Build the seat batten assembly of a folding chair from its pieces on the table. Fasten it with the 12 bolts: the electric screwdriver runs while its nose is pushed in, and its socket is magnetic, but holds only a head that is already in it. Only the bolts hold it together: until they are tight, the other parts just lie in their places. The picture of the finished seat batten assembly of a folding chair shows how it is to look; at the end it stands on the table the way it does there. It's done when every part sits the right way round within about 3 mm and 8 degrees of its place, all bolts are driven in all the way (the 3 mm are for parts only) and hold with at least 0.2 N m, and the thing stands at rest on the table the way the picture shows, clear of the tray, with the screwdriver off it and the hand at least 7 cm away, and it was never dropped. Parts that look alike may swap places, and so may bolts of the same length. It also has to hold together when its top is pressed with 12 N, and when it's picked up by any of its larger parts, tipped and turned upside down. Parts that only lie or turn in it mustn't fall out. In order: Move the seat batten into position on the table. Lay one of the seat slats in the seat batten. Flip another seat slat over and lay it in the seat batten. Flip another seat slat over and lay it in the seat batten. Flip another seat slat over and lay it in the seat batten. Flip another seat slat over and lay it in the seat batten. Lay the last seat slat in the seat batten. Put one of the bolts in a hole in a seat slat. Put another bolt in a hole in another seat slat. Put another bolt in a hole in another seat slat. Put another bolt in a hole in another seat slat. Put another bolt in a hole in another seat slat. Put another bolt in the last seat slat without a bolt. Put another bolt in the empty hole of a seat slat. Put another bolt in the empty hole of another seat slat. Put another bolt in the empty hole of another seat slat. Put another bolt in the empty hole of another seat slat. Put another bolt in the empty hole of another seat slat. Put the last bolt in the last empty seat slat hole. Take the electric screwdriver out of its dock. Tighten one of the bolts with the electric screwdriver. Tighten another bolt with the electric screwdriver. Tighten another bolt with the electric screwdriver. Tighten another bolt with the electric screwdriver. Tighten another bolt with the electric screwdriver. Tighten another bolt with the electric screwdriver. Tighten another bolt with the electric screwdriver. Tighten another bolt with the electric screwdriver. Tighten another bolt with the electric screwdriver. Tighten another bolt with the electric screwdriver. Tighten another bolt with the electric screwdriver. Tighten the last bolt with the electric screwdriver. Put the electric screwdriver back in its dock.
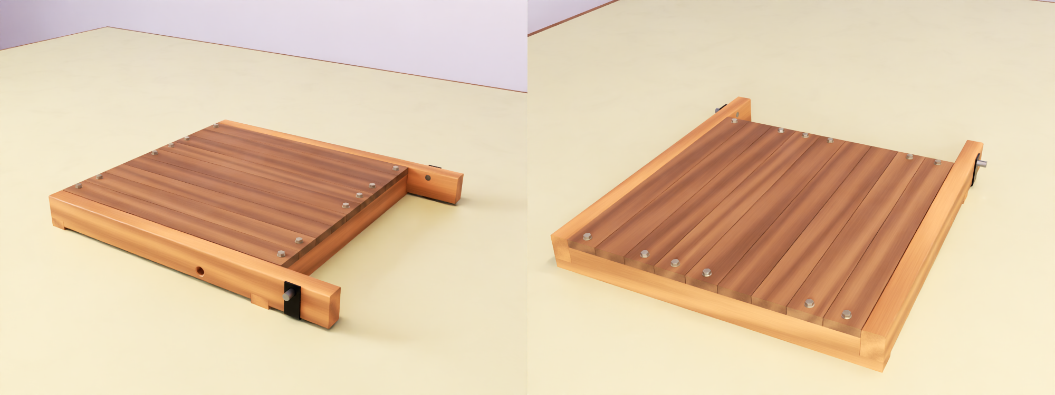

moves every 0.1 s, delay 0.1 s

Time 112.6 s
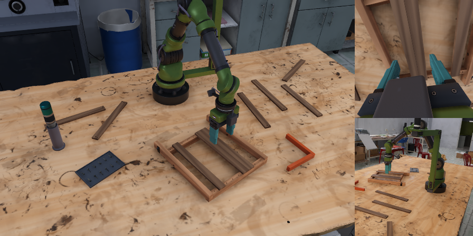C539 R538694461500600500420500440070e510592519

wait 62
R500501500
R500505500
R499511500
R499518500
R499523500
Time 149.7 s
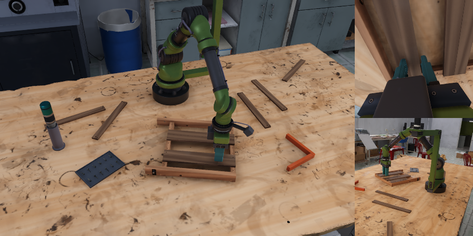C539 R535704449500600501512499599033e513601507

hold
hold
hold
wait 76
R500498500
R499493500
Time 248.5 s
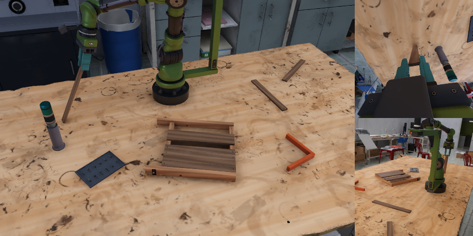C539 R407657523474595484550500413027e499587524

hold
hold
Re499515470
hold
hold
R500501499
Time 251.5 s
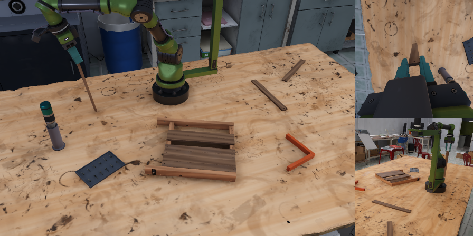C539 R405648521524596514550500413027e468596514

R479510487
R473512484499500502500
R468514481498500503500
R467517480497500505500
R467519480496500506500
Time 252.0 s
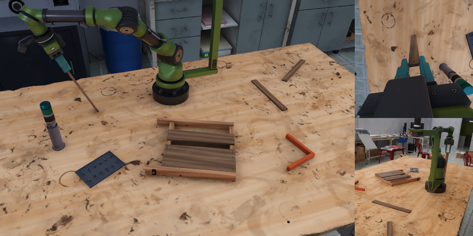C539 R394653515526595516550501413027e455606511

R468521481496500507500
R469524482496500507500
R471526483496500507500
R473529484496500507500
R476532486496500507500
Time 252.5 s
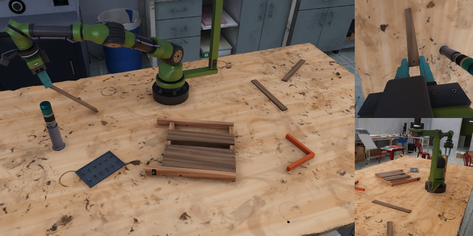C539 R376666505515598509550500413027e443618510

R480535488496500507500
R486537491496500507500
R493539495496500507500
R497540498497500506500
R499540499498500504500
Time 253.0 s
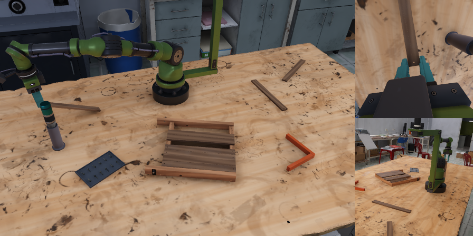C539 R367683500506600503550500413027e441626505

R500540499499500503500
R500538499
R500533500
R500526500
R500518500
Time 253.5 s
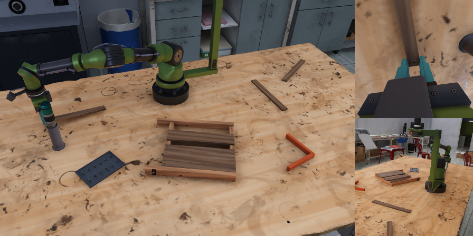C539 R366706499500600501550501413027e443633500

R500512500
R500506500
hold
R500502500
hold
Re497495504
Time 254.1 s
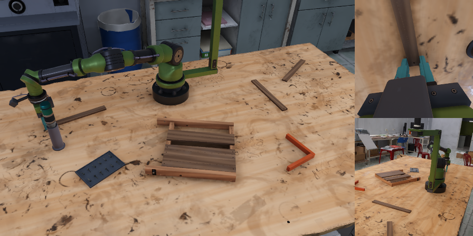C539 R366711499500600501550501413027e442636500

R500502500500500500517
hold
hold
R500501500
hold
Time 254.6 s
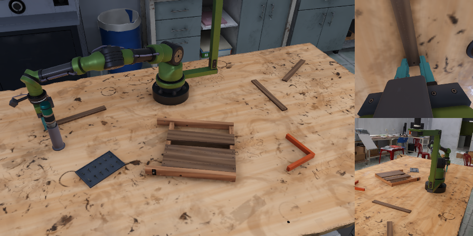C539 R366712499500600501550501413035e442634501

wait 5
R500500500
hold
hold
Re498497503
hold
hold
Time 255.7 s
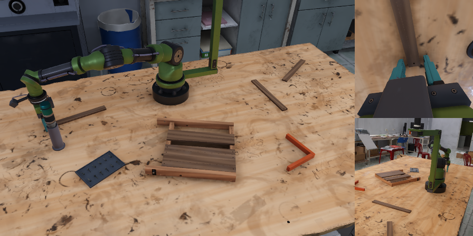C539 R367712499500600501550500413044e441634501

hold
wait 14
R501500501500500500496
R505500503
R510499505
R515499509
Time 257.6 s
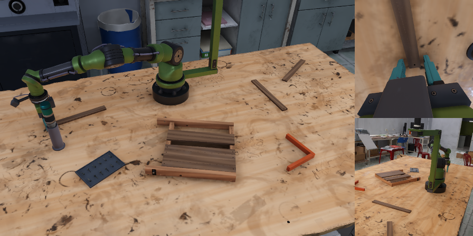C539 R368712500500600501550501413042e442633501

R518500511500500500496
R519499511
R516499509500500499500
R511500506
R506500504500500500496
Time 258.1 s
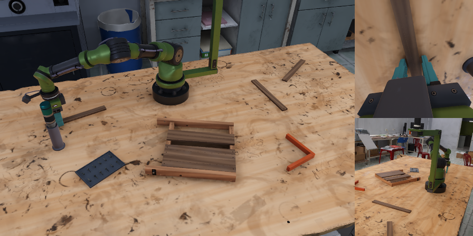C539 R377711505500600500550500413036e449626499

hold
R501500500501500499496
hold
R500500500500500500496
hold
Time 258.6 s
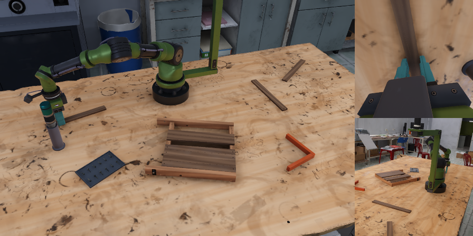C539 R378711506501600501550500413028e450625499

hold
hold
R500500500500500500496
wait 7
R500497500
R500491500
R505484500500498500500
R514477498500494500500
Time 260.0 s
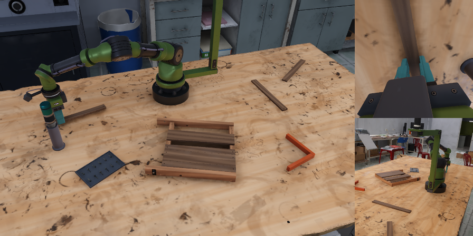C539 R378709506500600501550500414026e450624499

R526477497500489500500
R539484496500485499500e532468505
R547491496500482499500
R550495496500480499500
R551497496501479500500
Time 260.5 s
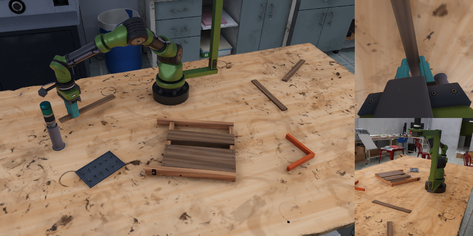C539 R394700504500600500568500427026e464610501

R552499495501478500500
R552500495500478499500
R551500495500477499500
R551499495500477499500
R551499495501477499500
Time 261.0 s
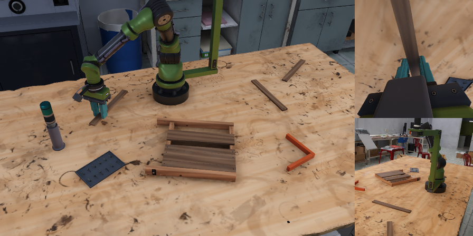C539 R422699501500600500592500460026e484596509

R550499496500476500500
R549499496500476500500
R549499496500476499500
R548499496501476499500
R548499496500477499500
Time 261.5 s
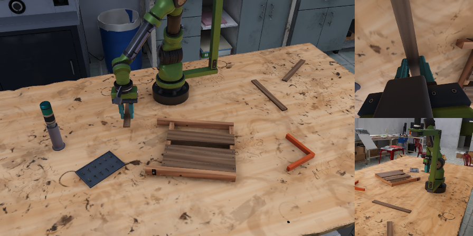C539 R449699498500600500600500505026e497587525

R549498496500477499500
R550498496500476500500
R550499496500476500500
R550499496500477499500
R550498496500477499500
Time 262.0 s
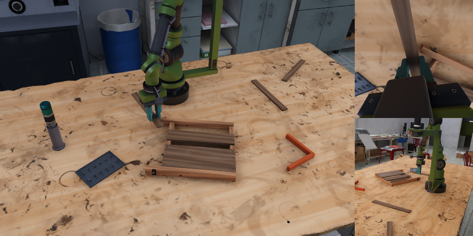C539 R479698496500600500585500552026e499582541

R551498496500476499500
R551499496500476500500
R551498495500477500500
R550498495501478499500
R550499495501479499500
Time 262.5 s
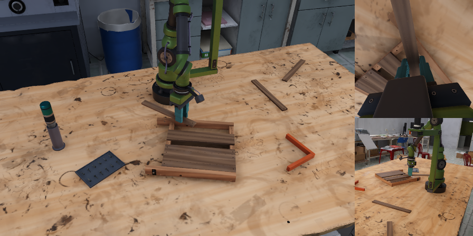C539 R506697493499600500555500584026e502582545

R551500495500480499500
R549500495500481499500
R546500495500482499500e517506493
R540501496500485499500
R532503497500489499500
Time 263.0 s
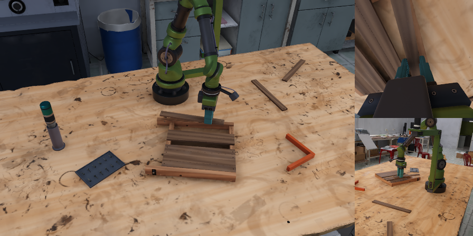C539 R532697490500600500522500598026e513584542

R523506498500492500500
R512507499
R504506500
hold
R500501499
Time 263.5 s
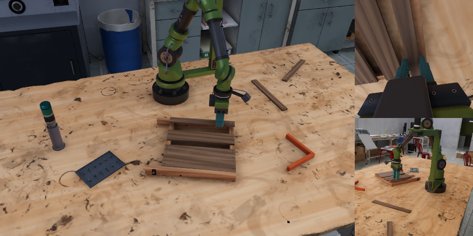C539 R540700489500600500512500599026e520587540

R500500499500499500500
hold
hold
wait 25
R500501500499500500500
R499502500496500500500
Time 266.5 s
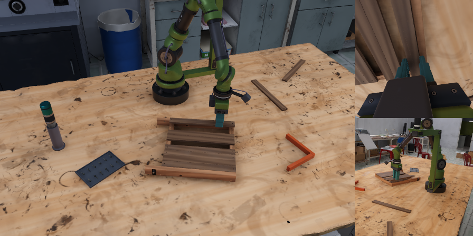C539 R540700489500600500512500599026e520587539

R499503500493500501500
R499503500493501501500
R499503500494501501500
R500504500496500500500
R500504500497500500500
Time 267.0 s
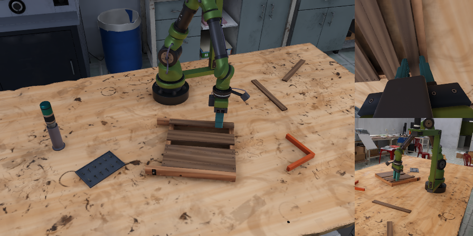C539 R540702489499599489512511599026e520587542

R500503501
hold
R500501501
R500501502501500500500
R500501501505500500500
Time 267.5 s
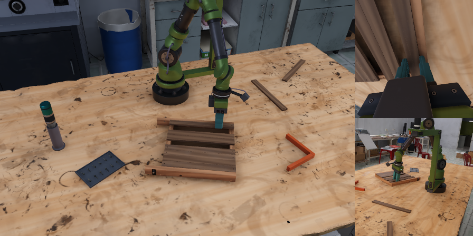C539 R540703489499599488512513598026e521587543

R500501500508500499500
R500501500508500499500
R500501500506500499500
R500502500504500500500
hold
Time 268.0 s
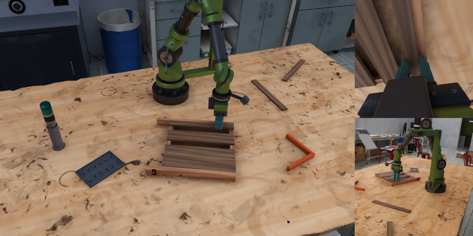C539 R540704489500600499512501599026e521588538

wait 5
R500500500500500500515
R500500500500500500507
hold
hold
hold
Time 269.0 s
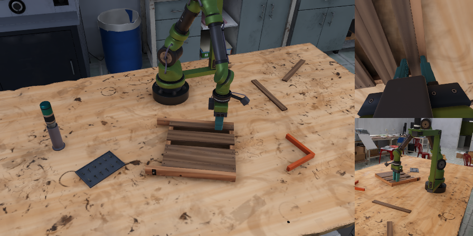C539 R540704489500600500512500599038e522588538

hold
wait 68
R500499500
R500494500
R502488501
R512485505500492500500
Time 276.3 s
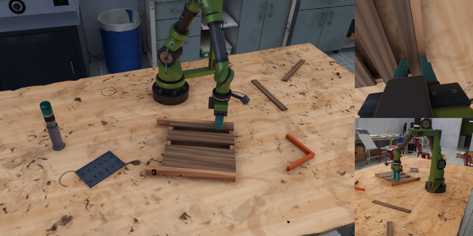C539 R540702490500600500512500599033e521588538

R523485511500483500500
R533489515500476500500e497498505
R539493516500472500515
R539496516500471500500
R537498517500470500500
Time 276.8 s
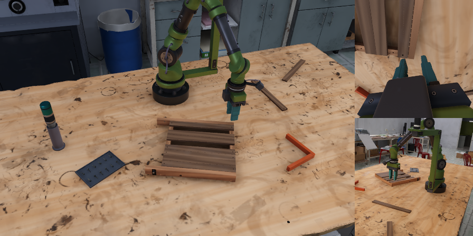C539 R555696496500600500473500596033e519587542

R535499517500470500500
R535499516500470500500
R535499516500471500500e510506495
R535499515500471499500
R534499515501471499500
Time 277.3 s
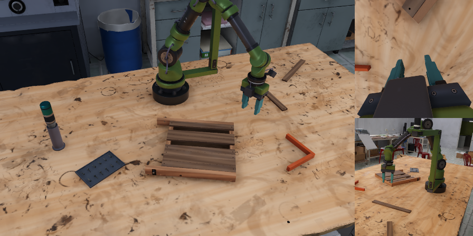C539 R575696505500600499426500567048e526589541

R534499516500470500500
R534499516500470500500
R535499515500470500500
R536500516500471500500
R537500517500471499500
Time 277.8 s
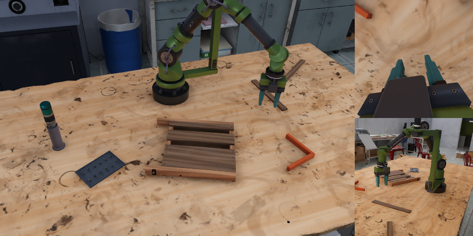C539 R594695513499600500401500517048e534594540

R537502517500472499500
R536503517500474500500
R530506514500478500500e519518494
R523510510500483500500
R513511505500491499500e509512492
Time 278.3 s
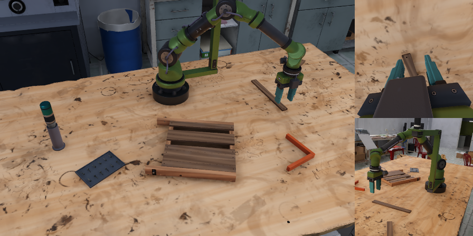C539 R612697521500600500405499469048e544603538

R505510502500497499500
R501507500
hold
hold
hold
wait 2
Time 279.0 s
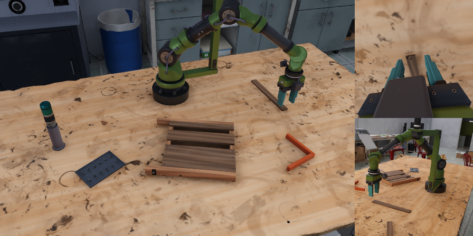C539 R615701522500600499407500464048e547607536

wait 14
R500500500500500500497
R501504500500500500496
R502508501500500500509
R504515502
R506520503501499500497
R505519502
R502514501500500500500
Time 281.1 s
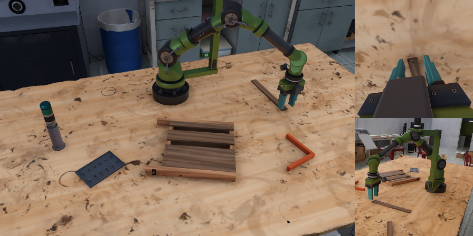C539 R616707523500600500407500464044e550610535

R501510501
R500507501
R500504500500500500497
hold
R500500500500500500497
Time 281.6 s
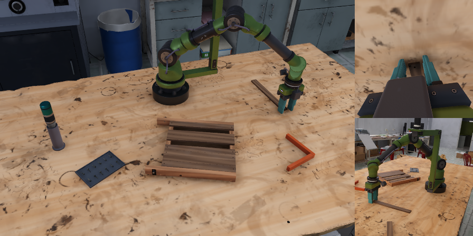C539 R617712523500600500407500464040e552613535

hold
R500500500500500500497
hold
R500500500500500500497
hold
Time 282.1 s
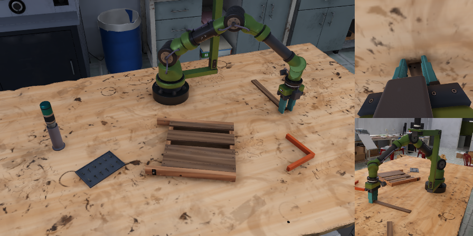C539 R617712523500600500407500464034e552613535

R500500500500500500497
hold
R500500500500500500497
hold
hold
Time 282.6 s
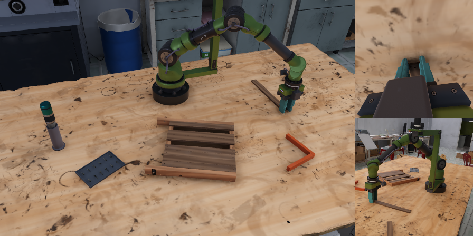C539 R617712523500600500407500464027e552613535

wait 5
Re501500505
hold
R500496500
R500491500
R501486500
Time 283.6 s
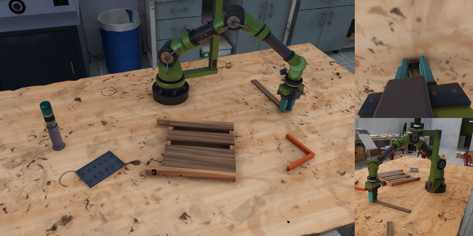C539 R617711523500600500407500464027e552613536

R501482501
R500475502502500501500
R499468502504500502500
R498463503505500502500
R498460505505500502500
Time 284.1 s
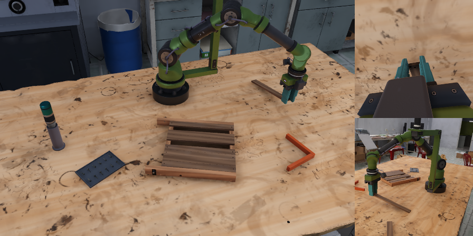C539 R617699524499600503407500464027e549608537

R498459506506500503500
R497459508507500503500
R496460510507500503500
R496460511507500503500
R495462513507500503500
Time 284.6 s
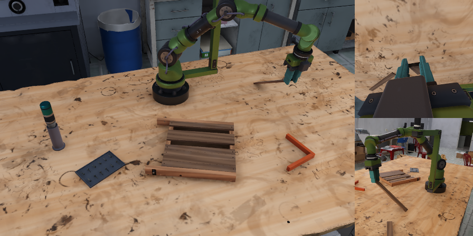C539 R615677528494599514407500464027e545604537

R494464514507500503500
R494469514507500503500
R495476512506500502500
R497484509504500502500
R498490506503500501500
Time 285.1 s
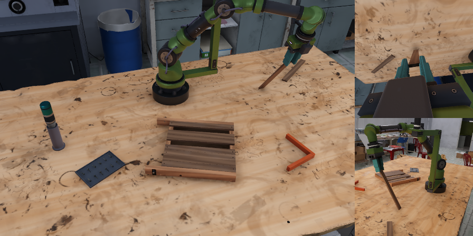C539 R612659535490596527407500464027e543602537

R499495503
hold
R500500500
hold
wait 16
R500499500499500500497
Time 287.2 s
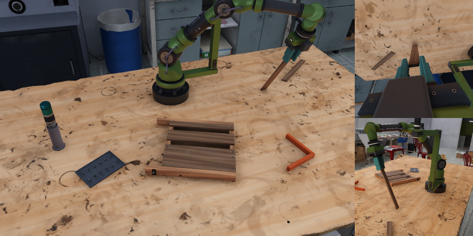C539 R612657536489595529407500464027e542602537

R500495501497500500500
R499489500494501498500
R499483497490501496500
R498482490486500495500
R498488478484500494500
